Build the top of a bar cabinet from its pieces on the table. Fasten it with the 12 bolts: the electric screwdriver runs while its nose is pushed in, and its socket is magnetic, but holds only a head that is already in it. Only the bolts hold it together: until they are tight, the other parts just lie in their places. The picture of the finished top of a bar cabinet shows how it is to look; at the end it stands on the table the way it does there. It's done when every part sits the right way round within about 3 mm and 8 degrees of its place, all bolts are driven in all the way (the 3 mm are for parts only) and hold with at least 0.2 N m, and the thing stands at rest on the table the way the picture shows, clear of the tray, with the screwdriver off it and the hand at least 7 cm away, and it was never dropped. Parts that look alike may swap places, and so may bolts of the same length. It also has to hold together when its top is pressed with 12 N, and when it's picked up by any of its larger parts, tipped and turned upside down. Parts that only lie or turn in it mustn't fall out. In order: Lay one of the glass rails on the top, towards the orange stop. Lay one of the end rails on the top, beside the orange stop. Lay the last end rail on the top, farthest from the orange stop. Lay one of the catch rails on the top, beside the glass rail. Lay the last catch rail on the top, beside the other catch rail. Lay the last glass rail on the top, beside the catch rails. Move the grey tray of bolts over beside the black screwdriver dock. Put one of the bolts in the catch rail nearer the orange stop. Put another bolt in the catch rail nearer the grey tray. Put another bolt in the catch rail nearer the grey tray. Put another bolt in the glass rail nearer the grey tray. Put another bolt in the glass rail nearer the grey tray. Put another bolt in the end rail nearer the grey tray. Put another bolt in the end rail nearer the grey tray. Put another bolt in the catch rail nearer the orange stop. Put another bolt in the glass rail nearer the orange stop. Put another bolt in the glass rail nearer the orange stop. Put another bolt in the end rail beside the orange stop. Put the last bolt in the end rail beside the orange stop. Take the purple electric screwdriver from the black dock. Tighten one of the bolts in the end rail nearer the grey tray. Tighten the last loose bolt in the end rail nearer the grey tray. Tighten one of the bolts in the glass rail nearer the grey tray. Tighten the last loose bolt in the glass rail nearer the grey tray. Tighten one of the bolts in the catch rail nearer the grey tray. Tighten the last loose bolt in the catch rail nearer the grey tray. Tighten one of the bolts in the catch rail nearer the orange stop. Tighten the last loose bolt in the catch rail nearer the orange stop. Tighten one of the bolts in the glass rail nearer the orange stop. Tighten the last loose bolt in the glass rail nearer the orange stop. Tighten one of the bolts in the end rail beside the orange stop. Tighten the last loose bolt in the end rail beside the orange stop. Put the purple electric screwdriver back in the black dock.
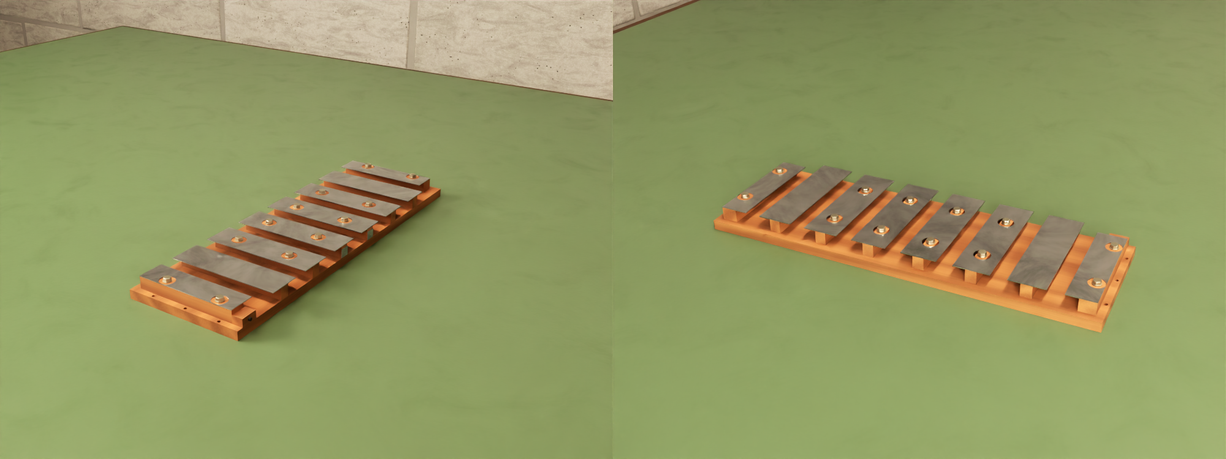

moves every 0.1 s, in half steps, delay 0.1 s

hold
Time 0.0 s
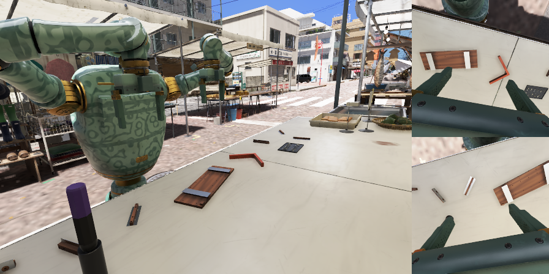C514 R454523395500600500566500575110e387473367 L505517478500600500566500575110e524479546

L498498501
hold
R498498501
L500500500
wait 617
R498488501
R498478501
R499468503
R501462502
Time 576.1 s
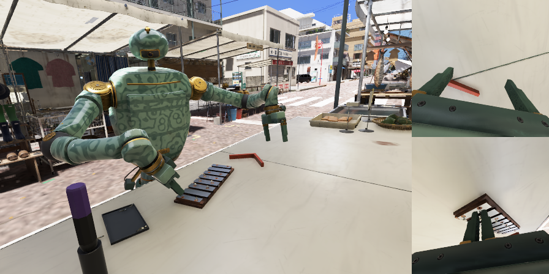C514 R473581404543583535437500578006e382539409 L575567487512598483539480410105e556528566

hold
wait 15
R498502501
R498504501
R500506500498502501500
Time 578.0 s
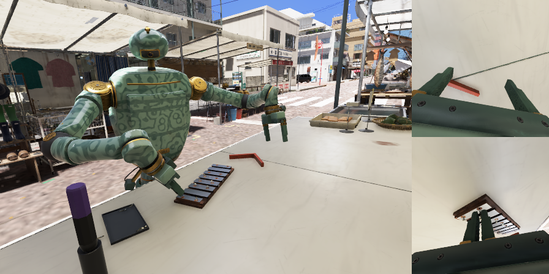C514 R473582404543584535437500578006e382539409 L575567487512598483539480410105e556528566

R500506500
R501504502
R501504502
R498504501
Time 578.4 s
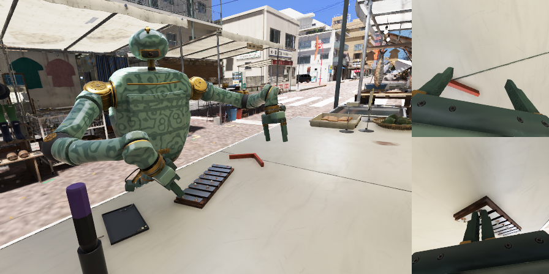C514 R473583404543584534438500578006e382540409 L575567487512598483539480410105e556528566

R498506501
hold
hold
hold
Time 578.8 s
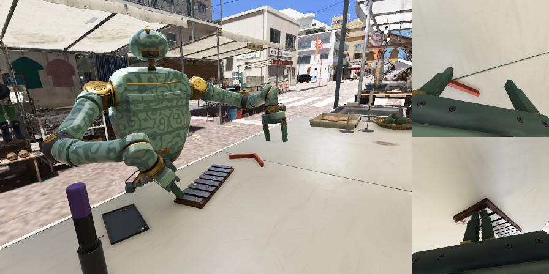C514 R473584404543584534438501578006e382540409 L575567487512598483539480410105e556528566

hold
hold
R500500500
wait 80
R498498501500500500514
R498498501500500500507
hold
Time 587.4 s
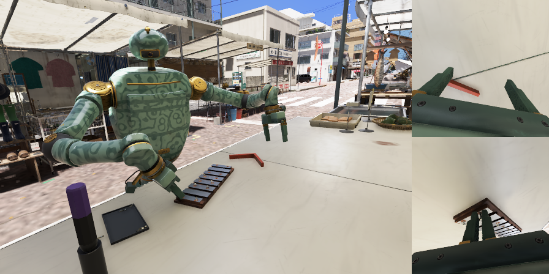C514 R473584404543584534438500578020e382540409 L575567487512598483539480410105e556528566

hold
R501496502
R501490502
R496484501499500503500
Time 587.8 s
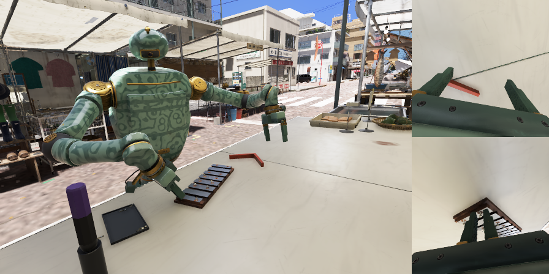C514 R473583404543584534438500578013e382540409 L575567487512598483539480410105e556528566

R488476498499500509500
R481472497496502517500
R470474495491506527500
R459480495489508539500
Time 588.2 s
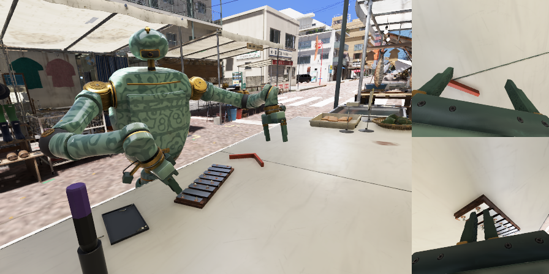C514 R470578404535588531439497579013e382536407 L575567487512598483539480410105e556528566

R451486491488508546500
R447490491483508550500
R444494490481510550500
R444498488479512551500
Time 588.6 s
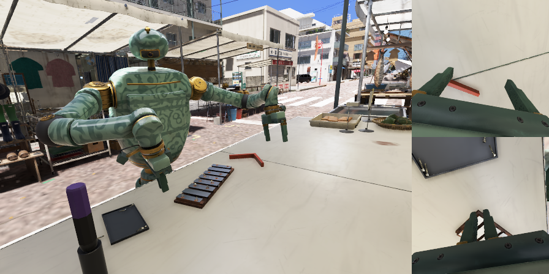C514 R458576401500599517449485585013e387523403 L575567487512598483539480410105e556528566

R445502487477510550500
R444504490477510550500
R445504492474510549500
R444506490472510548500
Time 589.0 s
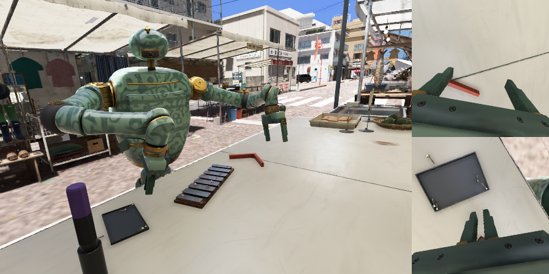C514 R446577399465594501462485591013e394514402 L575567487512598483539480410105e556528566

R444510490472508548500
R447514491472508543500
R450518492472508539500
R457520493475506536500
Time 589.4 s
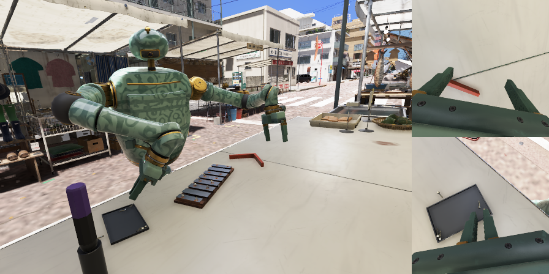C514 R434580397436575486472495596013e403509403 L575567487512598483539480410105e556528566

R472518494482502526500
R482514498489500515500
R492510501494500507500
R496508501
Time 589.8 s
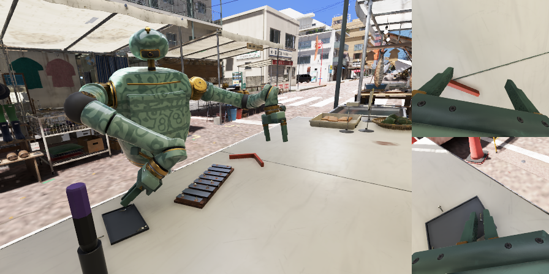C514 R430583396426565480474500597013e408510405 L575567487512598483539480410105e556528566

hold
hold
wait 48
R499502498500502500500
R500504496
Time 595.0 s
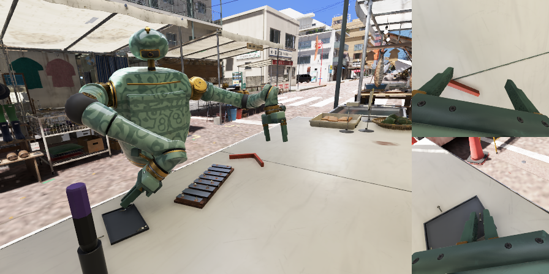C514 R429584396426564480474500597013e409511405 L575567487512598483539480410105e556528566

R500508496500502500500
R499508498500502500500
R497508499500502500500
R497506499
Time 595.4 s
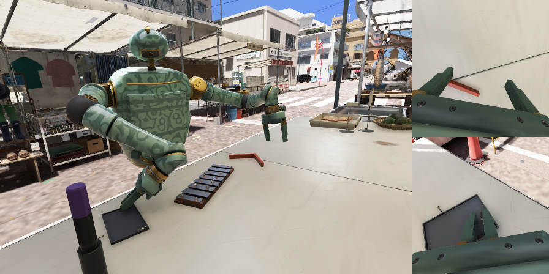C514 R429586395426564481476500597013e409513405 L575567487512598483539480410105e556528566

R498506501
R498506501e497512499
R501506502
R499508503
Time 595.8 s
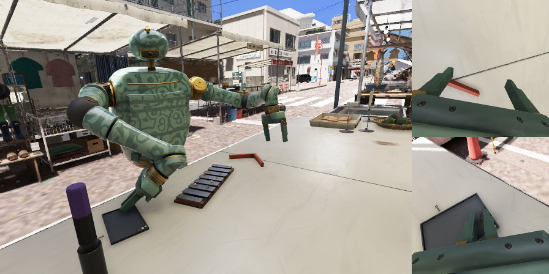C514 R429587395426564482476500597013e409514405 L575567487512598483539480410105e556528566

R498498501
R498500501
hold
hold
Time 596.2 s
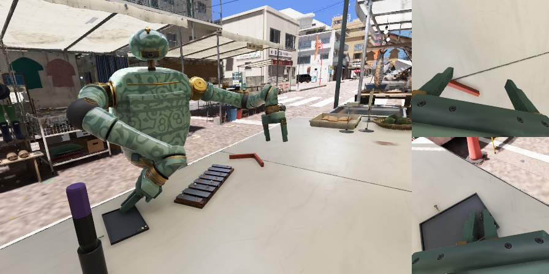C514 R429587395426564482476500597013e408515405 L575567487512598483539480410105e556528566

hold
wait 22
R500500500500500500487
hold
hold
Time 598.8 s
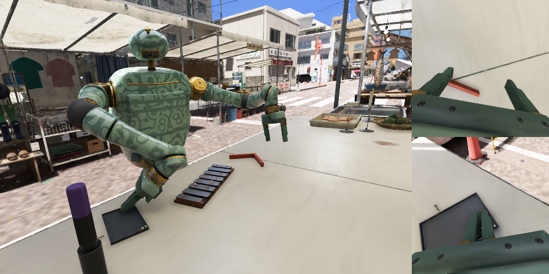C514 R429587395425564482476500597006e409515405 L575567487512598483539480410105e556528566

R498500501
R498498501
R498492501
R501486502
R507476506503500497500
R515468511505500491500
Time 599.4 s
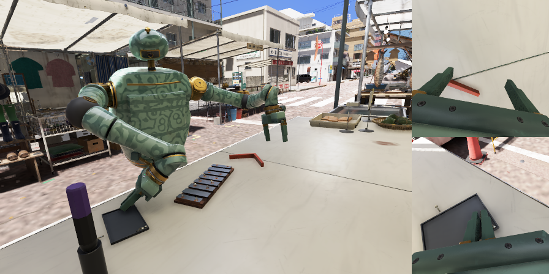C514 R429585395426564482476500597006e408512405 L575567487512598483539480410105e556528566

R531466518510498483500
R548466524516496476500
R564472533524494469500
R576480539526492462500
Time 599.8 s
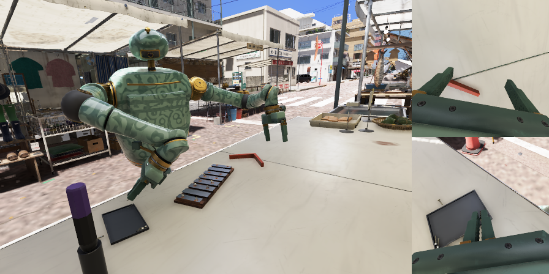C514 R436579399434574486474495596006e407508404 L575567487512598483539480410105e556528566

R580486546526492457500e486524497
R584490549527490455500
R584494551526490456500
R583496551523490454500
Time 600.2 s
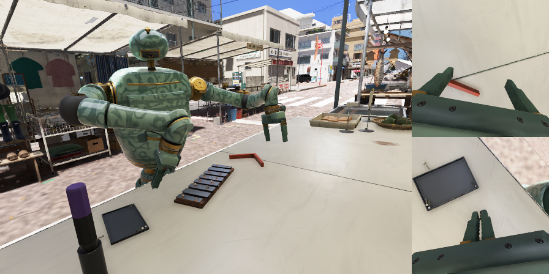C514 R454575408461592499464486592006e405512404 L575567487512598483539480410105e556529566

R584498551522488453500
R586498550521488451500
R586502550520488451500e500566515
R586504548515490451500
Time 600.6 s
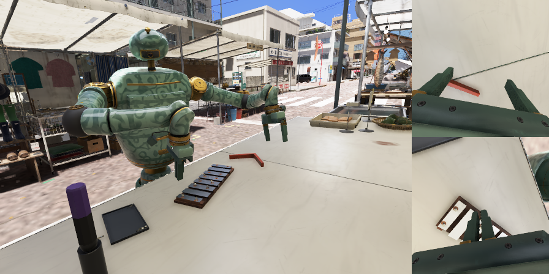C514 R475575420498599515450486585006e405525406 L575567487512598483539480410105e556529566

R586508548514490449500
R583510547513490452500
R572514541511492457500
R558516533508494465500
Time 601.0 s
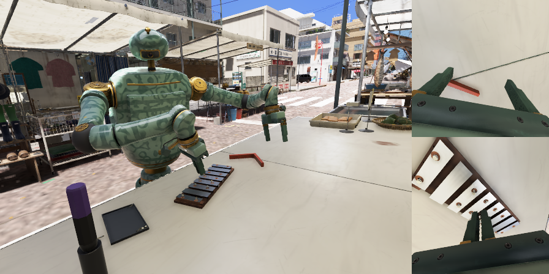C514 R492576429527593526440495580006e406536410 L575567487512598483539480410105e556529566

R540520525505496474500
R523520515502498484500
R510516509
R502510506501500497500
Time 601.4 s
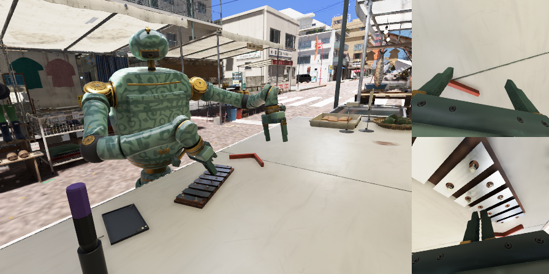C514 R502580435544584531437504578006e406545416 L575567487512598483539480410105e556529566

hold
hold
hold
hold
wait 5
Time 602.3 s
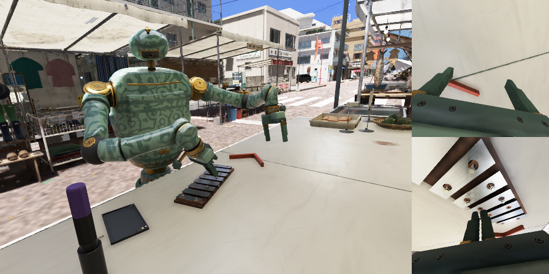C514 R502581435544584531437504578006e406546416 L575567487512598483539480410105e556529566

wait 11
R500500500
R501502502
R501504502
R501506502
R499506503
R498504501
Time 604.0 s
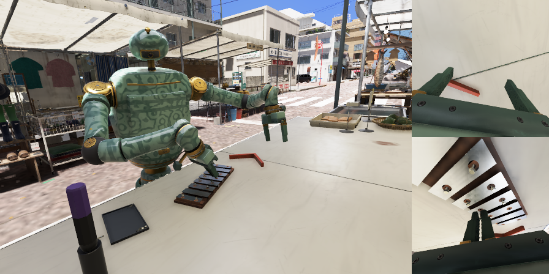C514 R502582435544584531437504578006e406547416 L575567487512598483539480410105e556529566

R500502500
R500504500
R500504500
hold
